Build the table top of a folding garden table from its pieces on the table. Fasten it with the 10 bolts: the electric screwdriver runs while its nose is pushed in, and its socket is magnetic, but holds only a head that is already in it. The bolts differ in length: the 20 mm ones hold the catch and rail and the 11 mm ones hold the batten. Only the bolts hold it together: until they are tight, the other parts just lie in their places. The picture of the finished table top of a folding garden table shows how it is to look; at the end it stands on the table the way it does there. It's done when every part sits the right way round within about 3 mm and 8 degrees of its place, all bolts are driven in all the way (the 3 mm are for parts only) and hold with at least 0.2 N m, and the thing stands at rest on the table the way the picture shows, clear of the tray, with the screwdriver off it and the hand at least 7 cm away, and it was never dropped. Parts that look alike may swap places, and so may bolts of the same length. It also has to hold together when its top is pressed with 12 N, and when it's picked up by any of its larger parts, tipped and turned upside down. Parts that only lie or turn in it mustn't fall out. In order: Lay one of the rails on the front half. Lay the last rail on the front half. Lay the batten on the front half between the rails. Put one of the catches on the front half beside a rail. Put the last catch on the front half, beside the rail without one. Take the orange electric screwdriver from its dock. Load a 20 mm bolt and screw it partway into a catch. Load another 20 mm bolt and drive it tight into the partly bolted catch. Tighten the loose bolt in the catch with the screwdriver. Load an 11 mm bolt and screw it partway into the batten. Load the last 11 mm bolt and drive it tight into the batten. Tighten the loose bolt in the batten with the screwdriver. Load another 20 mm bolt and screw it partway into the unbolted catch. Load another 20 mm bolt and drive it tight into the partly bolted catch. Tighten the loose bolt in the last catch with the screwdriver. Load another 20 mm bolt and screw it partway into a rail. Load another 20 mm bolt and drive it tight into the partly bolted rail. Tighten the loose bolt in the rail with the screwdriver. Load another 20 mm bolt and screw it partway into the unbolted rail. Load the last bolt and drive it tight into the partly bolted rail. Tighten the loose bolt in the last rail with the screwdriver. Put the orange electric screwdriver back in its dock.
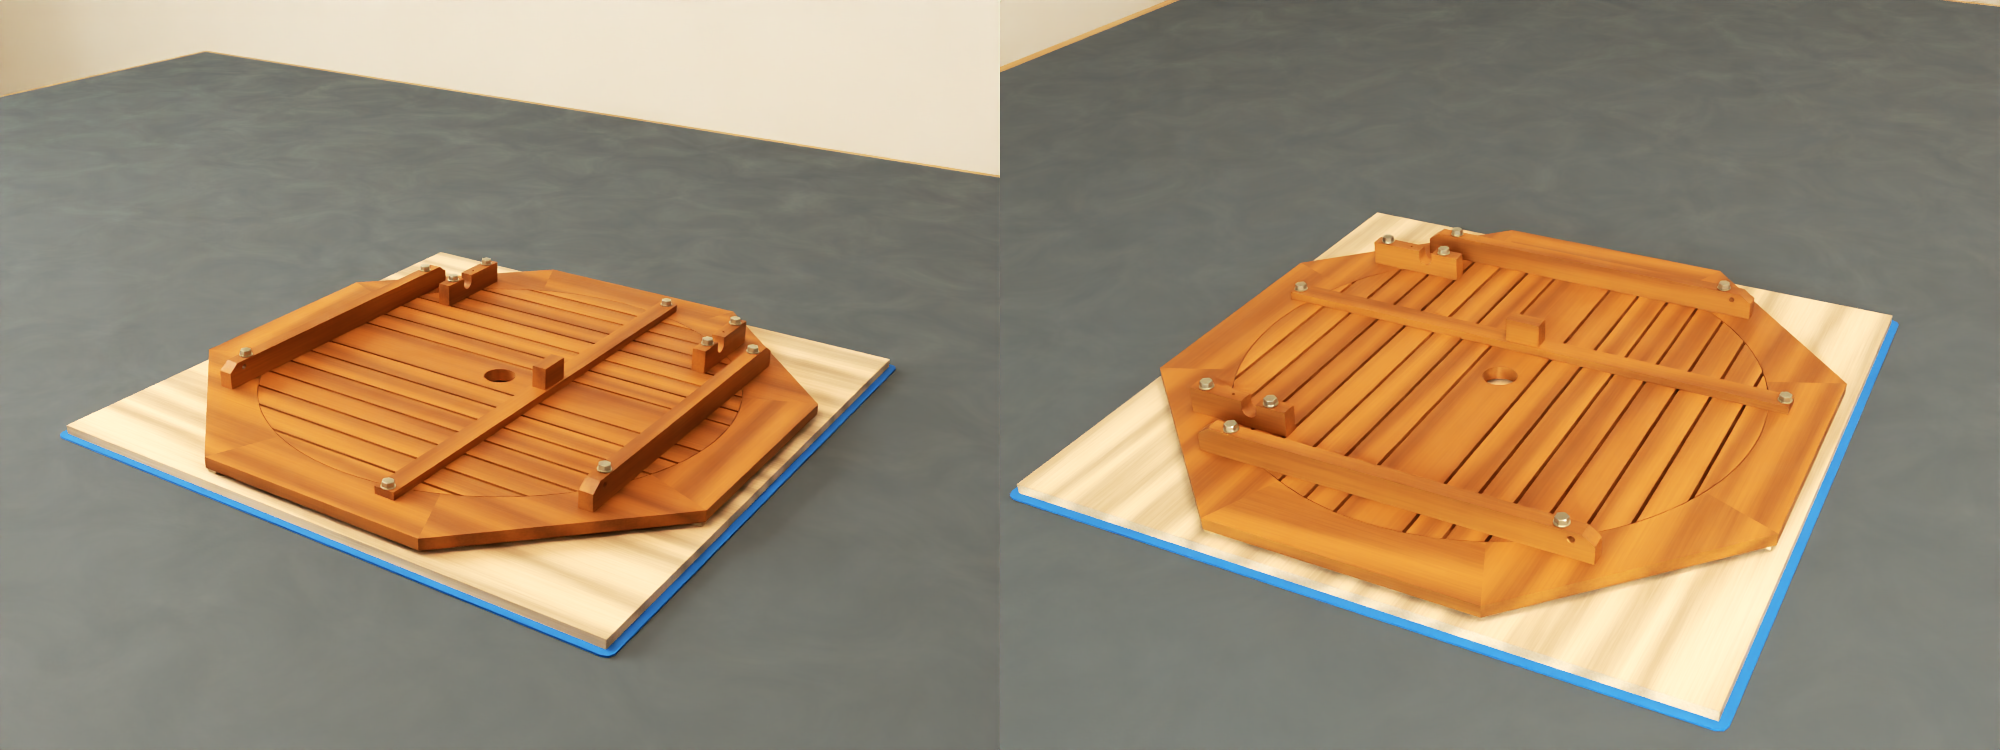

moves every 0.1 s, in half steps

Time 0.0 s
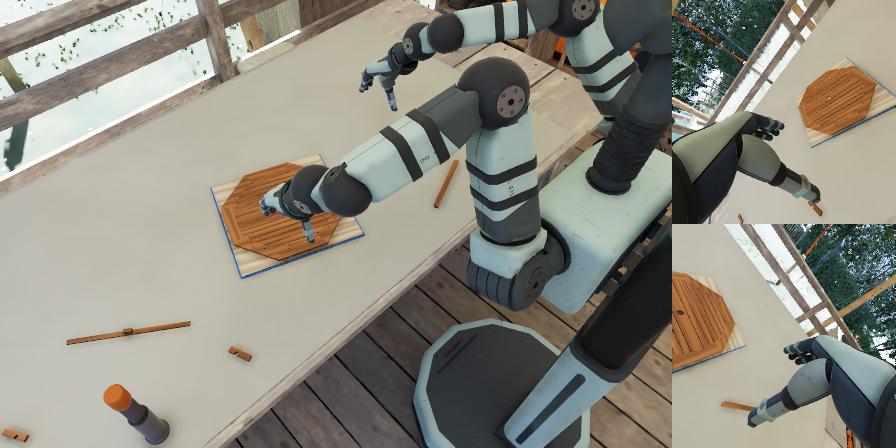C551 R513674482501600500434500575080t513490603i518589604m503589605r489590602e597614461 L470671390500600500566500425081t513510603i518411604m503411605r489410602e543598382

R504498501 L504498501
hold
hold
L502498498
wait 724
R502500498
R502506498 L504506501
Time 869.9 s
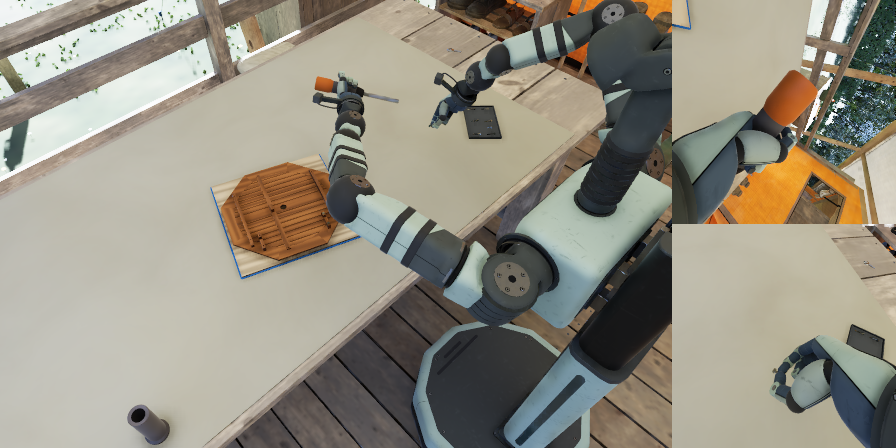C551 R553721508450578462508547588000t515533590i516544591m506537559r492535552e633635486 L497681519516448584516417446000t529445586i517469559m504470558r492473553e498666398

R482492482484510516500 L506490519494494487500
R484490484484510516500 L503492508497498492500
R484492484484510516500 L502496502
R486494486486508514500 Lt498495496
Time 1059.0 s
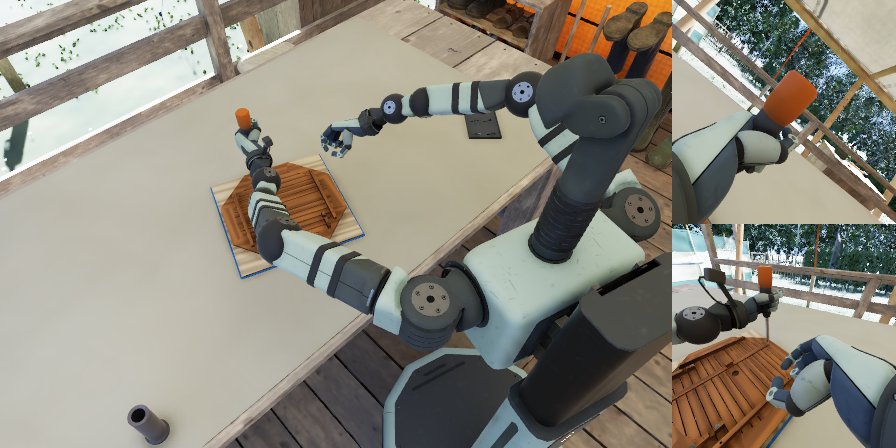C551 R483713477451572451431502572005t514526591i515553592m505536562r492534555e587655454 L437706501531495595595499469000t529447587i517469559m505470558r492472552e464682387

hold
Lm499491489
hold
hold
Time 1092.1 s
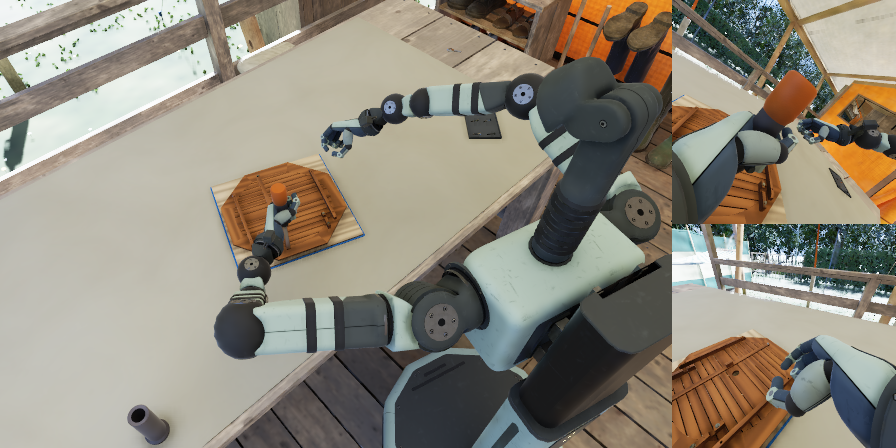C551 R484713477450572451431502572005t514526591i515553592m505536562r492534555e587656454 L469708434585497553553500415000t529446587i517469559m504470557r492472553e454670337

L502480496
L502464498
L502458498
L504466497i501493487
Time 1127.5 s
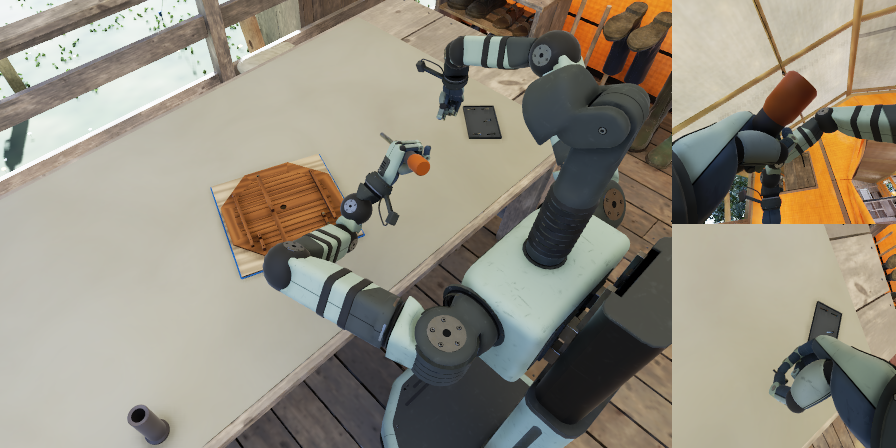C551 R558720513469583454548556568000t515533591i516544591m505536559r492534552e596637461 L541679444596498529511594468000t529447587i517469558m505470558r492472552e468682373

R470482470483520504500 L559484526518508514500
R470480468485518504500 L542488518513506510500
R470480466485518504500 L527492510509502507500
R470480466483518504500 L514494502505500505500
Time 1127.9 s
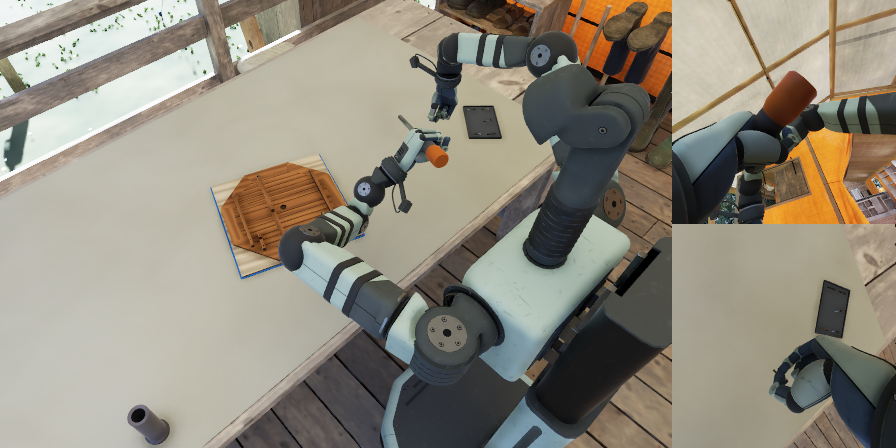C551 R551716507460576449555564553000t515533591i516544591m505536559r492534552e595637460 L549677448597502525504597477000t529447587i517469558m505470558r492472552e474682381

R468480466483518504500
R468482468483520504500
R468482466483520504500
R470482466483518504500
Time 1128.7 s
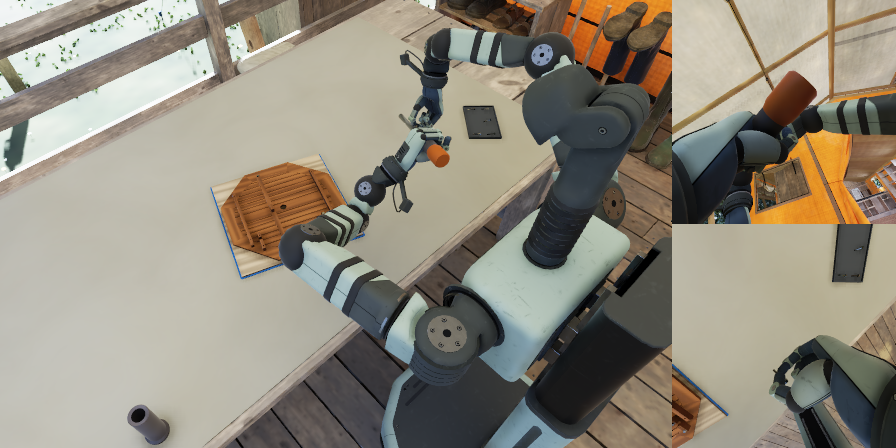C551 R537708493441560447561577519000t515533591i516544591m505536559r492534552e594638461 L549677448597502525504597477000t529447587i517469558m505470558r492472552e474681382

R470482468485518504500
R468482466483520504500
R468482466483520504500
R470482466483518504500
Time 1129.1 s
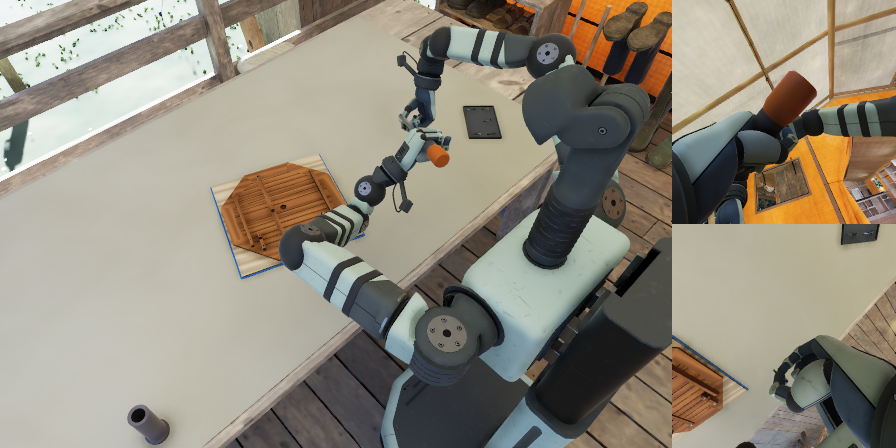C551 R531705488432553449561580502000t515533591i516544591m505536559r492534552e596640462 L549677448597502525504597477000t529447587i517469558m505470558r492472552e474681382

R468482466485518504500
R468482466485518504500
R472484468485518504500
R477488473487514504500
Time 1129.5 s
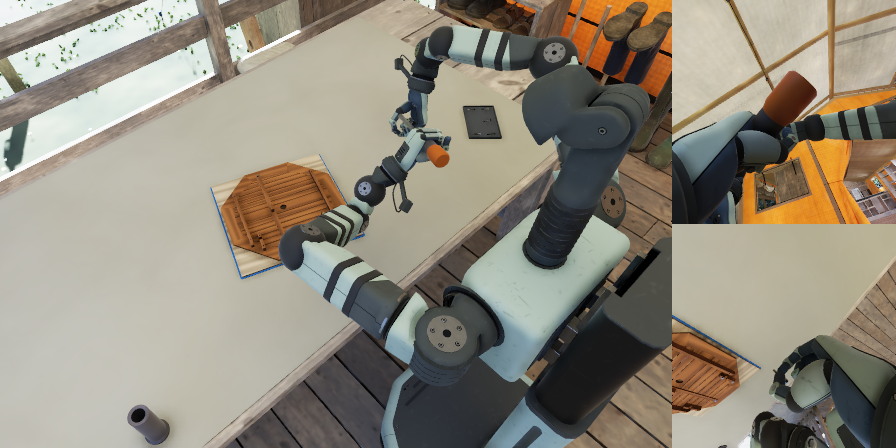C551 R523700481423545454557581483000t515533591i516544591m505536559r492534552e599643465 L549677448597502525504597477000t529447587i517469558m505470558r492472552e474681382

R486490482492510503500 L502496498
R493494489496506501500
R497496494 Lr499490492
L501498496
hold
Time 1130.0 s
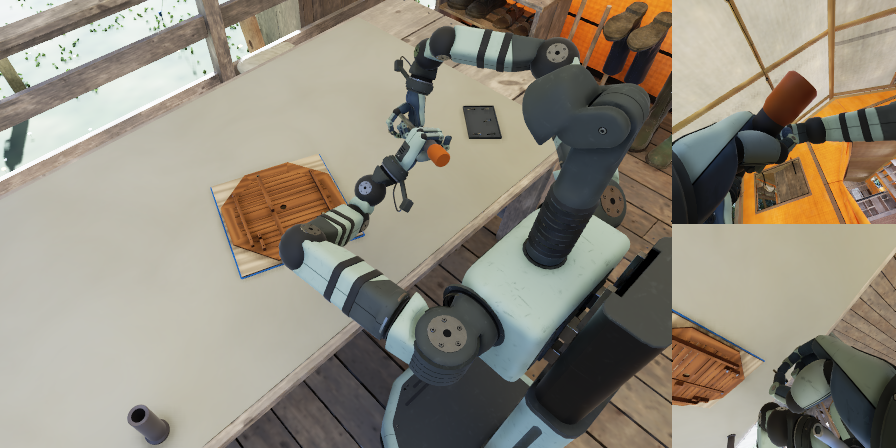C551 R521700479421542455555581479000t515533591i516544591m505536559r492534552e600644466 L549677448597502525504597477000t529447587i517469558m505470558r492472552e474681382

hold
hold
hold
hold
hold
hold
Lr500490492
hold
hold
hold
hold
Lr499490492
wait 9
Li501492489
hold
hold
hold
hold
hold
Lr499490493
hold
hold
hold
hold
hold
hold
hold
Lm501491490
hold
hold
hold
hold
Lr499490492
Lm500491490
hold
hold
hold
hold
Lm500491490
hold
hold
hold
hold
hold
L501498496498500502500
L502498498494500501500
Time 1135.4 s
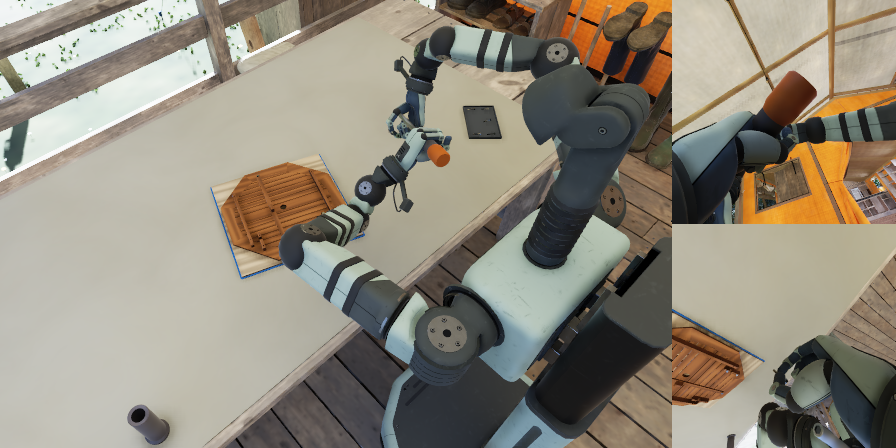C551 R521700479421542455555581479000t515533591i516544591m505536559r492534552e600644466 L549677448597503525504597477000t529447587i516469558m505470558r492472552e474681382

L504496501488496502500
L506496503479494505500
L506494503473494507500
L508494503469492506500i502493488
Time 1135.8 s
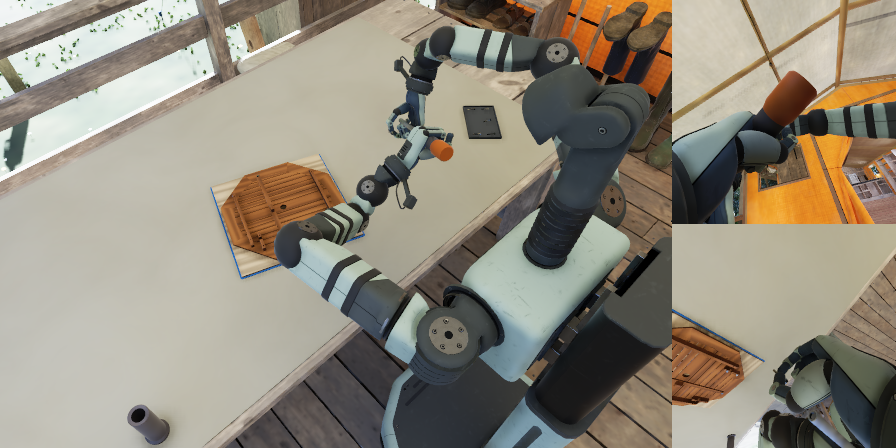C551 R521700479421542455555581479000t515533591i516544591m505536559r492534552e600644466 L550677449596509528502593462000t529447587i516469558m505470558r492472552e473675379

L510496503467492508500e489462478
L507498505467492508500
L501504510473492505500m499491490
L494510517481494504500
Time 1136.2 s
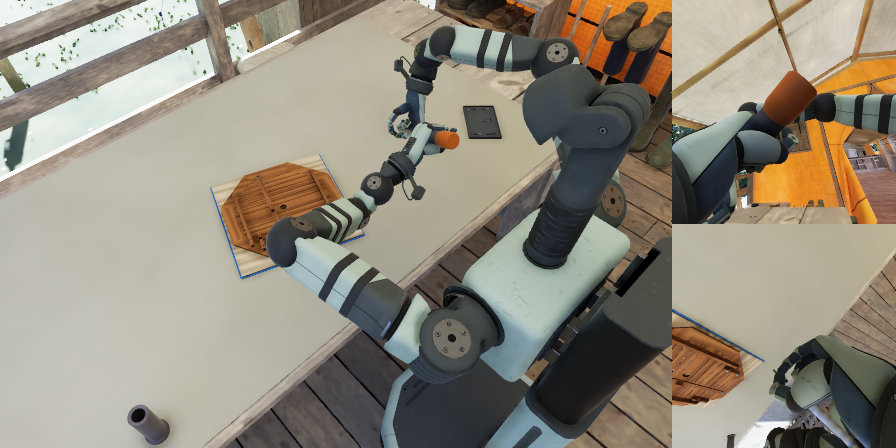C551 R521700479421542455555581479000t515533591i516544591m505536559r492534552e600644466 L552678451594519530502582442000t529447587i517469558m504470558r492472552e471668375

L491512519490498503500
L492510515m500491490
L495506507
hold
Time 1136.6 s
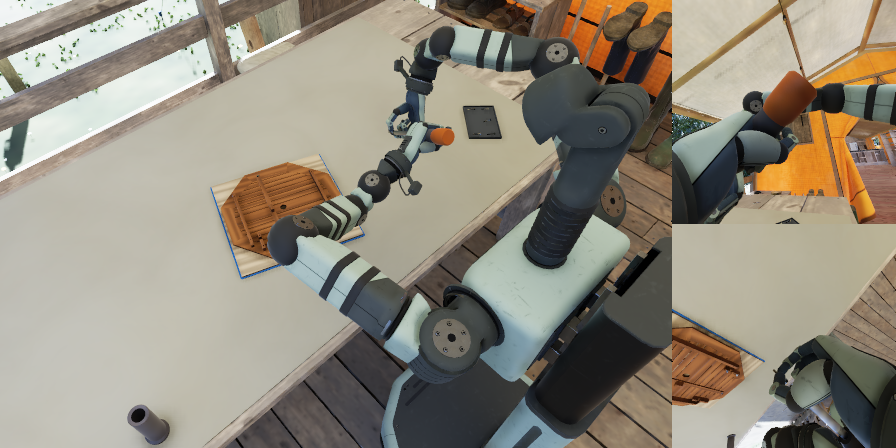C551 R521700479421542455555581479000t515533591i516544591m505536559r492534552e600644466 L550680455593521530502579438000t529447587i517469558m504470558r492472552e472668376

hold
hold
Li501492488m501491490
hold
hold
hold
hold
hold
hold
hold
hold
hold
hold
Lm500491490
Li501492489
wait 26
Lm499491489
hold
hold
hold
Lr500490492
Li502492488m501491490
hold
hold
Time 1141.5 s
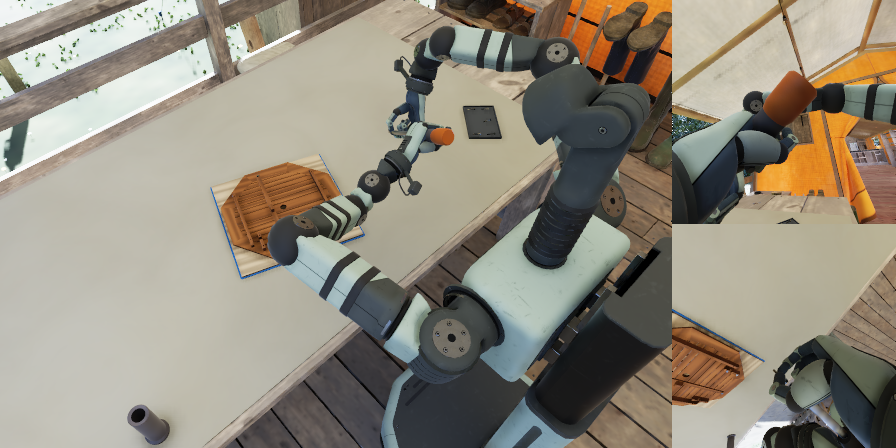C551 R521700479421542455555581479000t515533591i516544591m505536559r492534552e600644466 L550680455593521530502579439000t529447587i517469558m505470558r493472552e472668376

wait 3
R503496494
R503494494
R505494495 Lr499490493
R503496494502500498500
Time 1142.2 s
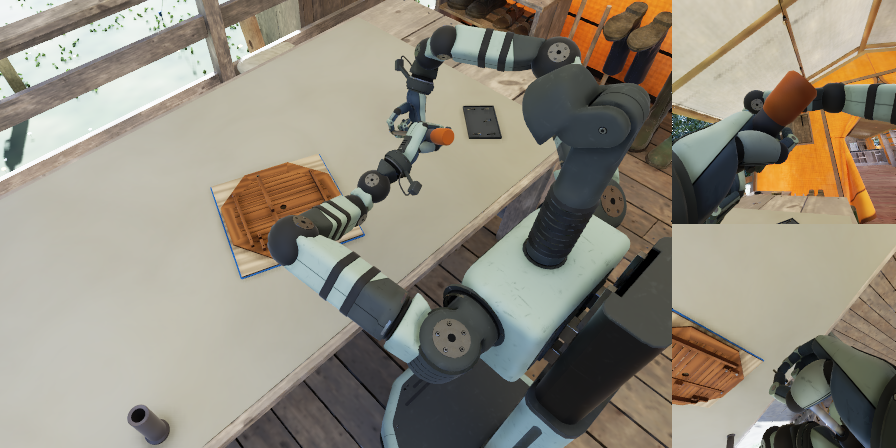C551 R522699479421542455555581479000t515533591i516544591m505536559r492534552e601644466 L550680455593521530502579439000t529447587i517469558m505470558r493472552e472668376

hold
R501498494
hold
R502496496
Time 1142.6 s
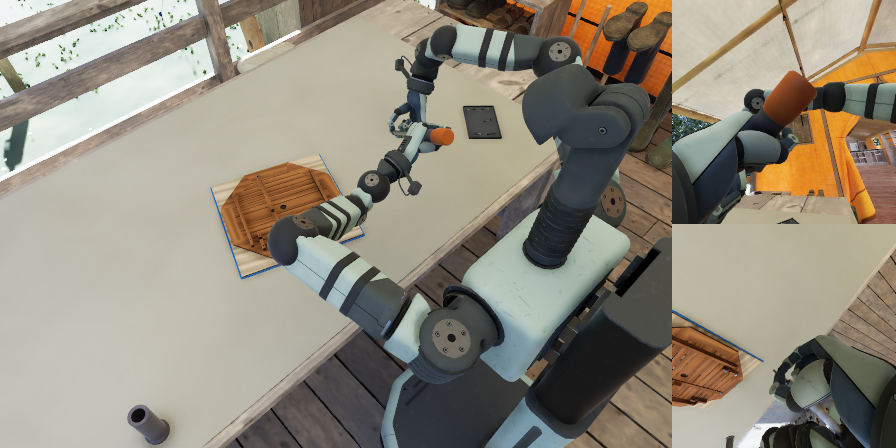C551 R522699478422543455556580480000t515533591i516544591m505536559r492534552e601643466 L550680455593521530502579439000t529447587i517469558m505470558r492472552e472668376

hold
hold
R502498496 Li501492489
Lr498490492
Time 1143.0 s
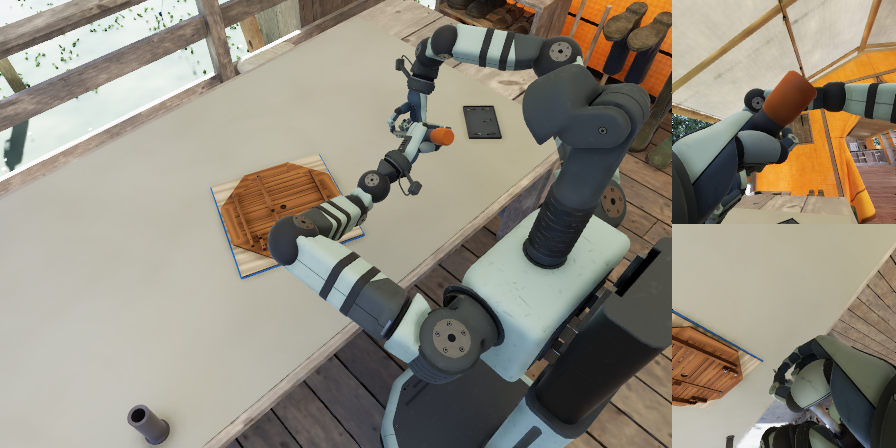C551 R522699478422543455556580480000t515533591i516543591m505536559r492534552e601643466 L550680455593521530502579439000t529447587i517469558m505470558r492472552e472668376

hold
hold
hold
hold
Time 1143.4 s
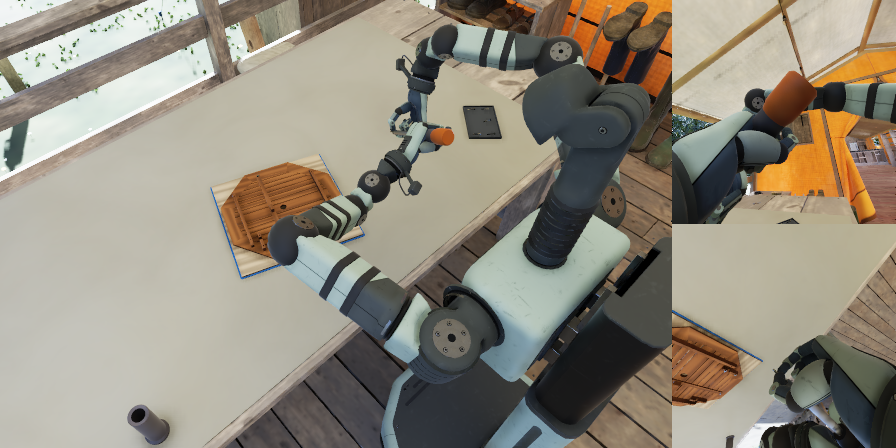C551 R522698478422543455556580480000t515532591i516543591m505536559r492534552e601643466 L550680455593521530502579439000t529447587i517469558m505470558r491472552e472668376

Lr500490492
hold
hold
hold
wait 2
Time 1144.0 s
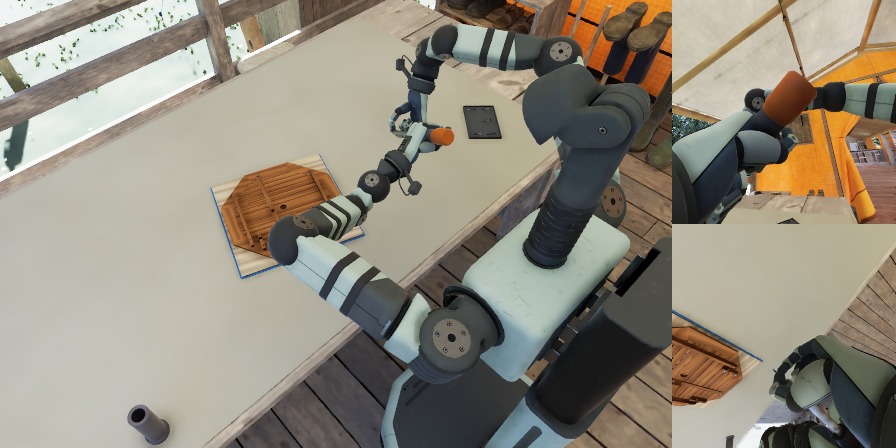C551 R522698478422543455556580480000t515532591i516543591m505536559r492534552e601643466 L550680455593521530502579439000t529447587i517469558m505470558r492472552e472668376

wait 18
Lm499491490
hold
hold
Lm500491490
hold
hold
Lr499490493
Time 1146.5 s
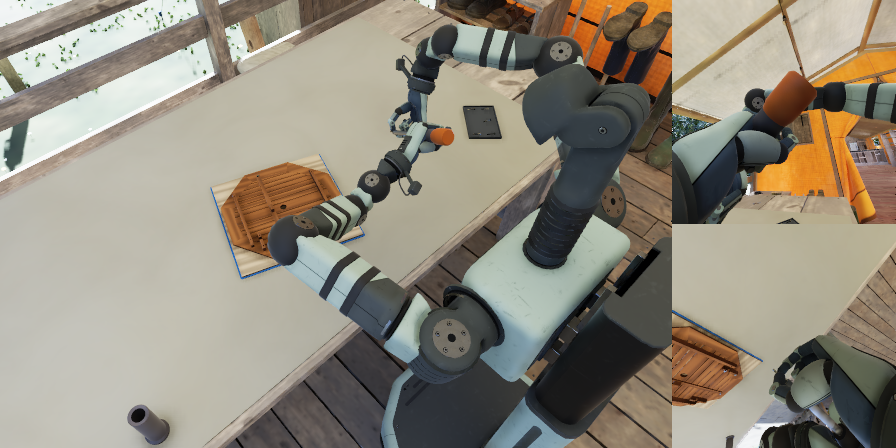C551 R522698478422543455556580480000t515532591i516543591m505536559r492534552e601643466 L550680455593521530502579439000t529447587i517469558m504470558r492472552e472668376

Li501492488m501491490
hold
hold
hold
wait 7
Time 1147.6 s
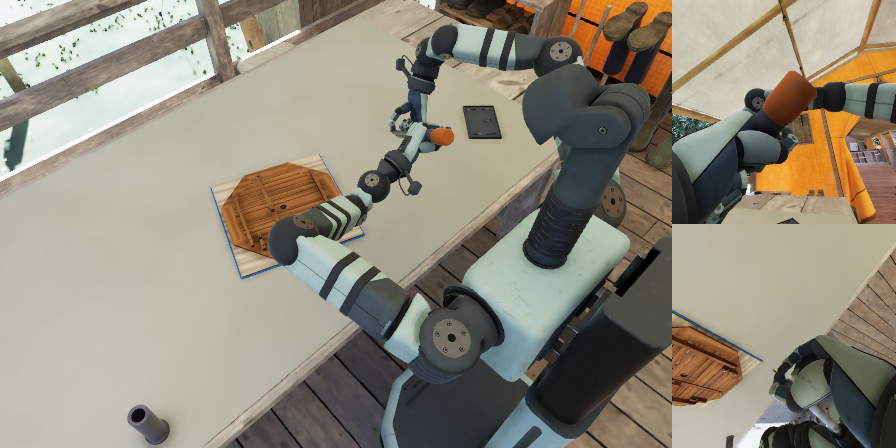C551 R522698478422543455556580480000t515532591i516543591m505536559r492534552e601643466 L550680455593521530502579439000t529447587i516469558m505470558r492472552e472668376

hold
Lr499490492
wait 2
Lr500490492
R500500498
R498502502 Li502493488
R498502502
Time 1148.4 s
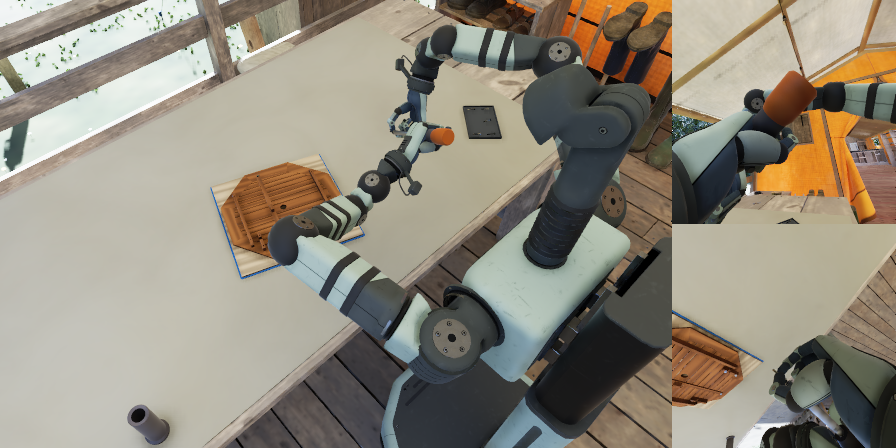C551 R522699479422543455556580480000t515532591i516543591m505536559r492534552e601643466 L550680455593521530502579439000t529447587i517469558m505470558r493472552e472668376

R498500500
hold
Lr499490492
hold
hold
hold
Lm499491489
hold
hold
Li501492489
hold
hold
Lm501491490
hold
Lr499490493
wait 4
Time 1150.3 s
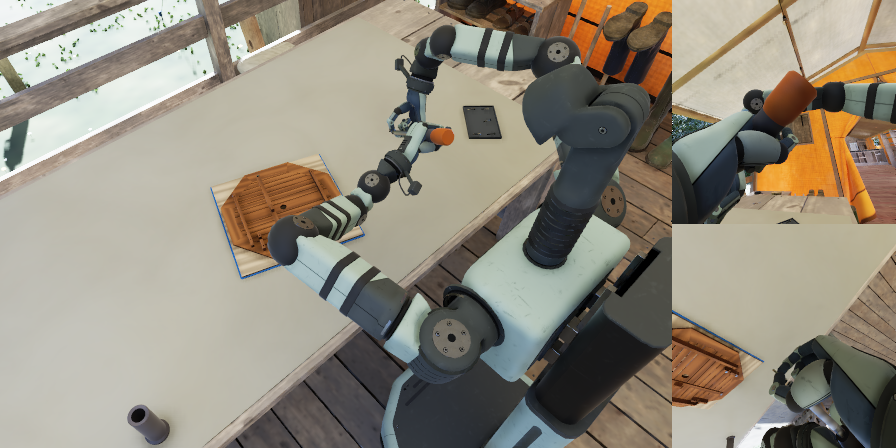C551 R522699479422543455556580480000t515532591i516543591m505536559r492534552e600644466 L550680455593521530502579439000t529447587i517469558m505470558r492472552e472668376

hold
hold
hold
hold
hold
hold
hold
hold
hold
hold
hold
hold
hold
hold
Lr499490492
Lm500491490
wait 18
R502498496500496498500
R503498494502492498500
R501496494502492496500
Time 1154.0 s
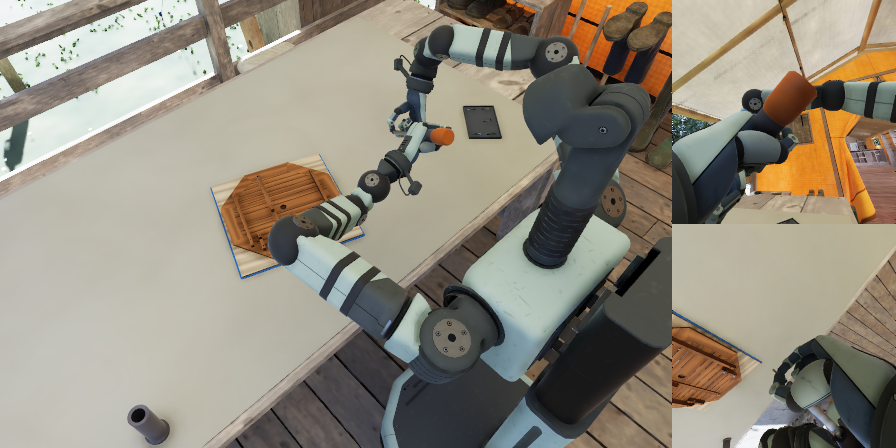C551 R522699479423544453557580482000t515532591i516543591m505536559r492534552e599643465 L550680455593521530502579439000t529447587i517469558m505470558r492472552e472668376

R501496494502492496500
R501496494
R503498494
hold
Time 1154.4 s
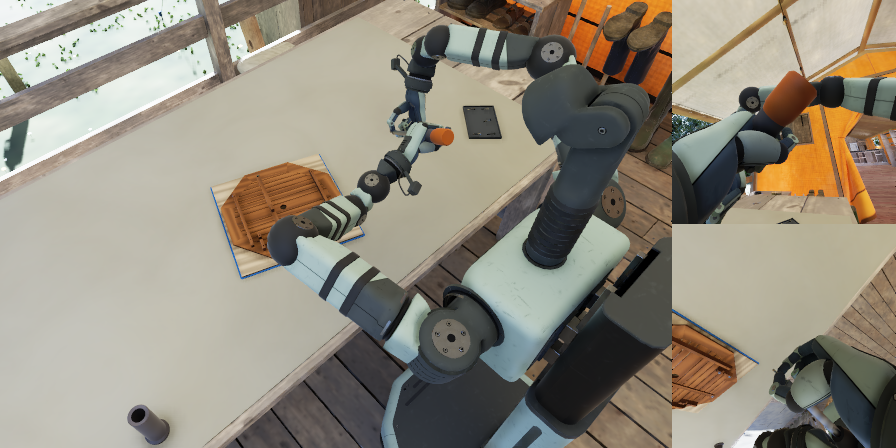C551 R522699478426546451559579485000t515532591i516543591m505536559r492534552e597641464 L550680455593521530502579439000t529447587i517469558m505470558r492472552e472668376

R502498496
hold
hold
hold
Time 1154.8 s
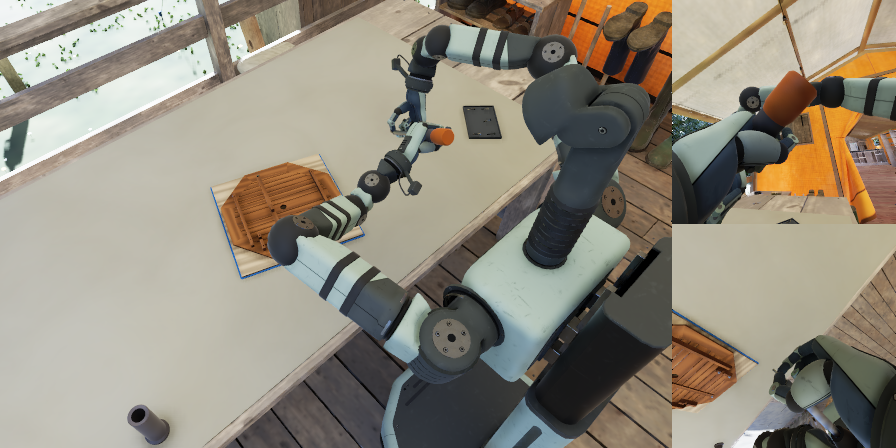C551 R522699478426546451559579485000t515532591i516543591m505536559r492534552e597641464 L550680455593521530502579439000t529447587i517469558m505470558r492472552e472668376

R501496496
hold
hold
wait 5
Lr500490493
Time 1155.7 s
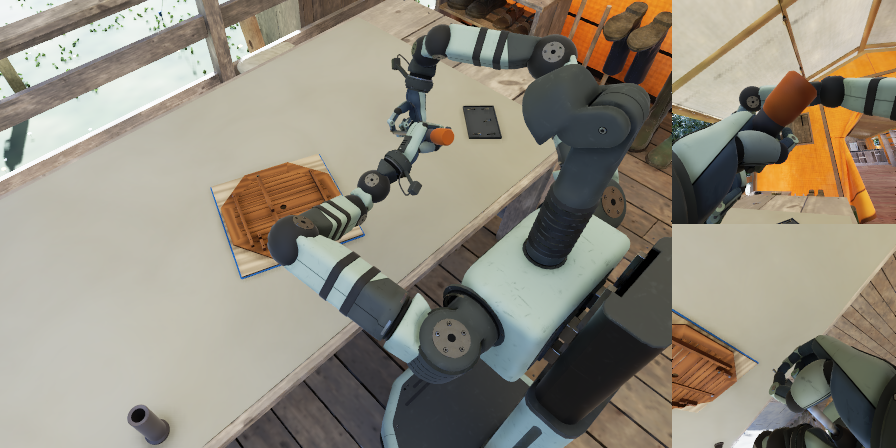C551 R522698478426546451559579485000t515532591i516543591m505536559r492534552e597641464 L550680455593521530502579439000t529447587i517469558m505470558r492472552e472668376

hold
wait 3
Lr499490492
hold
hold
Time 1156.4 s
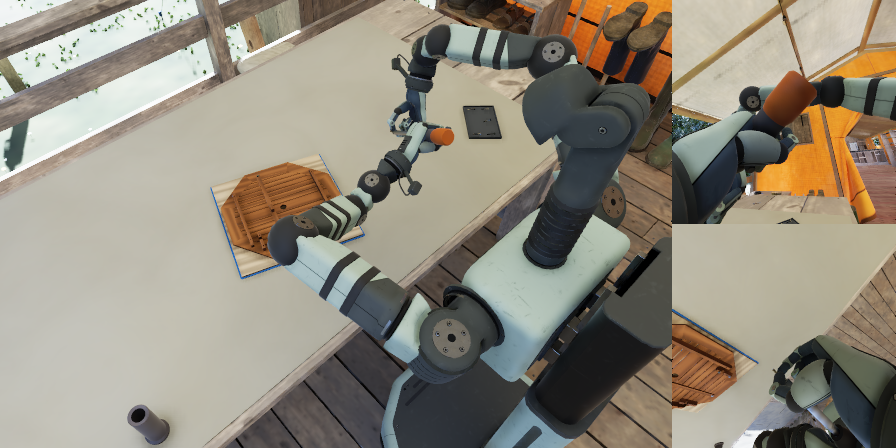C551 R522698478426546451559579485000t515532591i516543591m505536559r492534552e597641464 L550680455593521530502579439000t529447587i517469558m505470558r492472552e472668376

hold
hold
hold
hold
hold
hold
hold
hold
hold
hold
hold
hold
hold
Lr499490492
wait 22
R502500496
R503498494
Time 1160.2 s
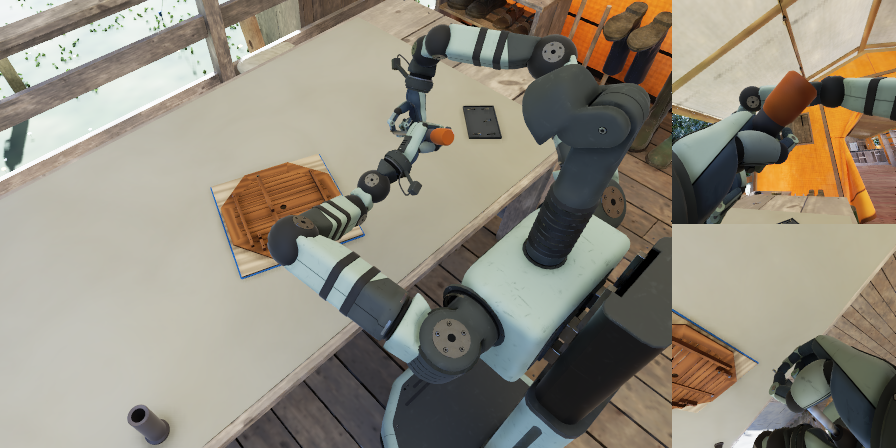C551 R522698478426546451559579485000t515532591i516543591m505536559r492534552e597641464 L550680455593521530502579439000t529447587i517469558m505470558r492472552e472668376

hold
hold
R502498496
hold
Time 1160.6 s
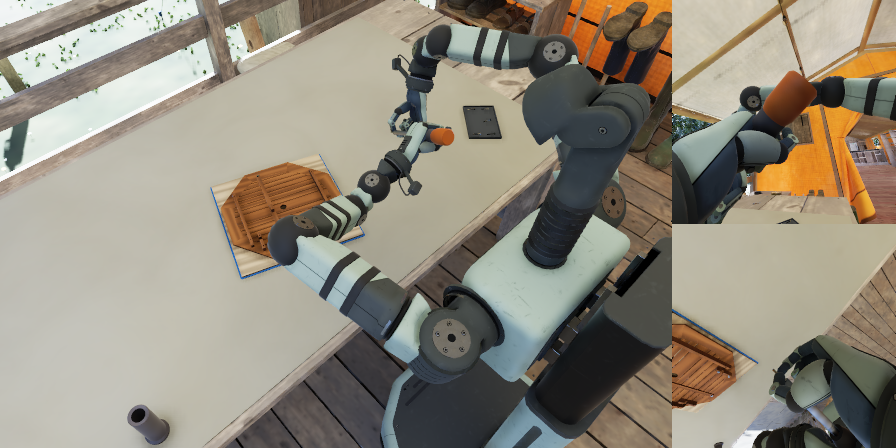C551 R523698478426546451559579485000t515532591i516543591m505536559r492534552e598641464 L550680455593521530502579439000t529447587i517469558m505470558r492472552e472668376

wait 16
Lr498490493
hold
hold
hold
Lr500490492
hold
hold
hold
hold
hold
hold
hold
hold
hold
hold
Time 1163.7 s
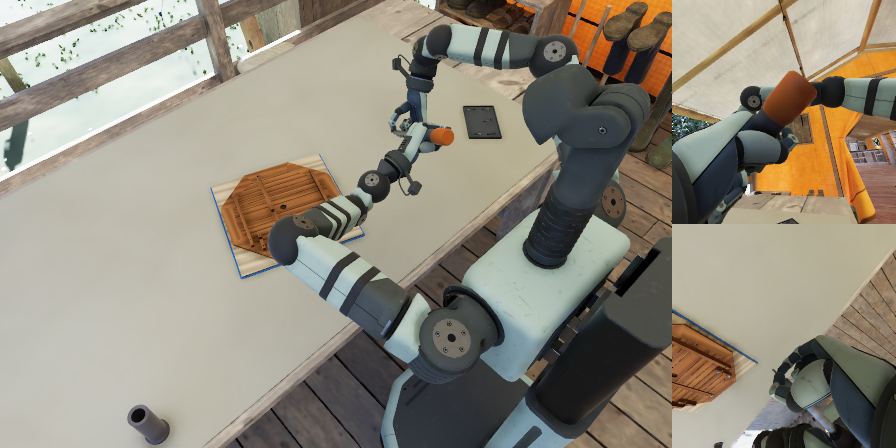C551 R523698478426546451559579485000t515532591i516543592m505536559r492534552e598641464 L550680455593521530502579439000t529447587i517469558m505470558r492472552e472668376

hold
hold
hold
hold
hold
hold
hold
hold
Ri500499500
hold
Rt499502499
hold
hold
Rt500502499
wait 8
Lr500490492
hold
hold
hold
Rt501502499
hold
hold
R501500496t500501499
Rt500501500i500499500
Rt500499500i500501500 Lr499490492
hold
Rt500498500i500502500
Rt500498500
Rt500496500i499505500m500500501r500500501
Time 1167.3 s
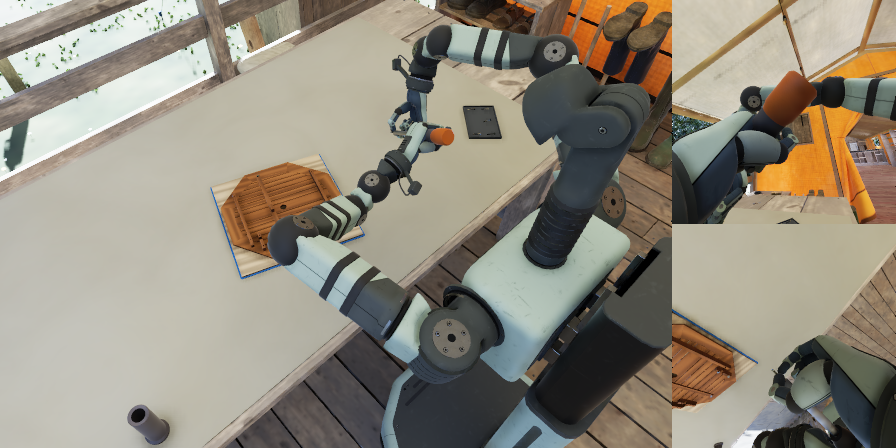C551 R523698477426546451559579485000t514531591i516545592m505536559r492534552e598641464 L550680455593521530502579439000t529447587i517469558m505470558r492472552e472668376

Rt500494500i499508500m500500502r500500502
Rt500496500r500500503
Rm500500502
Ri500501500
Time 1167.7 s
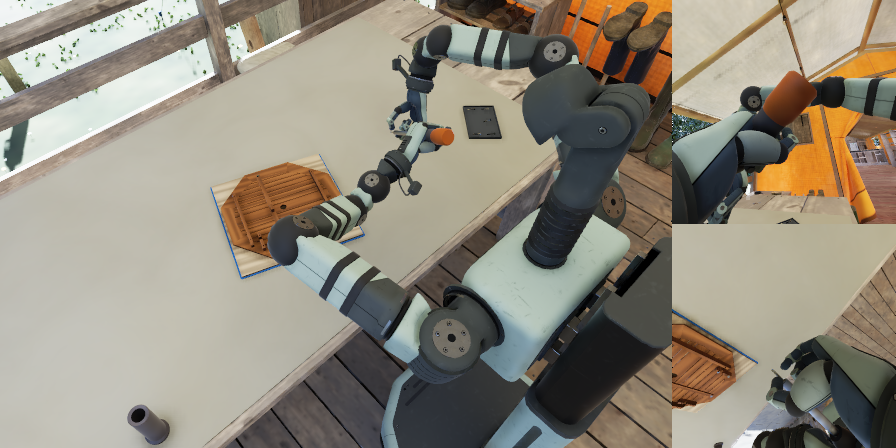C551 R523698477426546451559579485006t514526591i515553592m505536561r492534555e598641464 L550680455593521530502579439000t529447587i517469558m505470558r492472552e472668376

hold
hold
hold
Lr499490492
hold
hold
hold
hold
hold
hold
hold
hold
hold
Li501492488
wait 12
Lr499490493
hold
hold
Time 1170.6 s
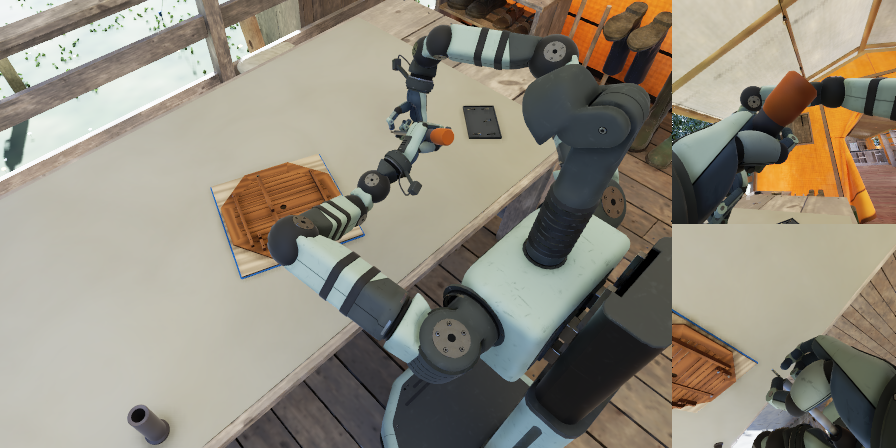C551 R523698477426546451559579485006t514526591i515553592m505536562r492534555e598641464 L550680455593521530502579439000t529447587i516469558m505470558r492472552e472668376

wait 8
Lm500491489r499490492
hold
hold
hold
Li502492489
hold
hold
hold
hold
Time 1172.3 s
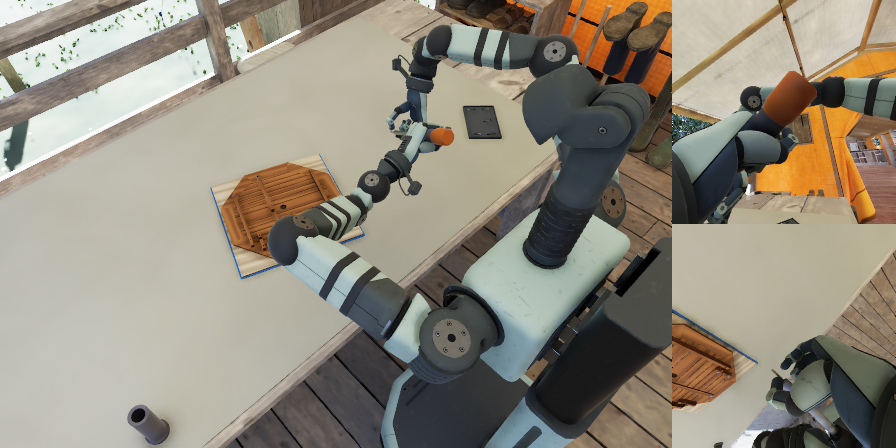C551 R523698477426546451559579485006t514526591i515553592m505536562r492534555e598641464 L550680455593521530502579439000t529447587i517469558m504470557r492472552e472668376

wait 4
Li501492489
hold
hold
Lm501491490r500490492
hold
hold
hold
Lm500491490
hold
hold
hold
Lr499490493
hold
hold
hold
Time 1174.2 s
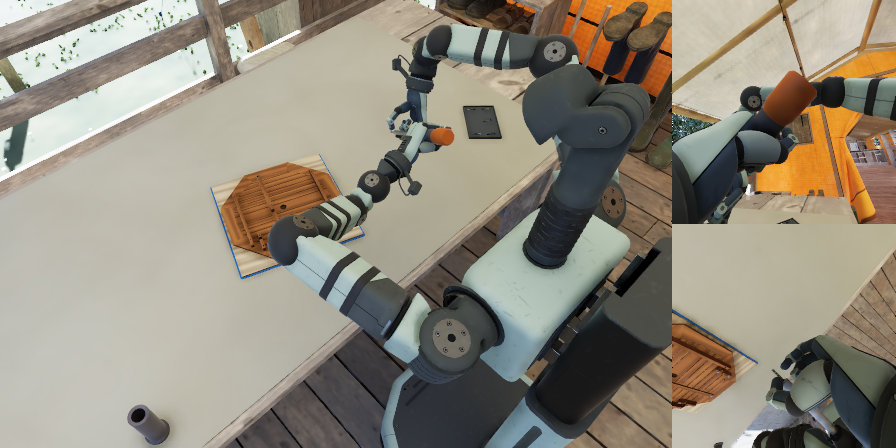C551 R523698477426546451559579485006t514526591i515553592m505536562r492534555e598641464 L550680455593521530502579439000t529447587i517469558m505470558r492472552e472668376

Lm500491490
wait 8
Lr499490492
hold
hold
R504496501 L501494494m499491490
R509492505 L504490486
